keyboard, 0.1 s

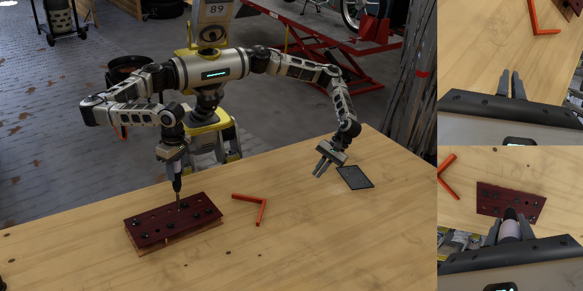R -129 780 1030, 1 100 0, -57 0 -82, 34. L 374 941 1245, -52 82 -24, -71 -26 65, 7. Base. Camera 1794, 0 55 84, 100 0 0

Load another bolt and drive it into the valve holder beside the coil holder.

R> a21 f3 s10 x34 L> d23 f2 w9 i3 q2 l3
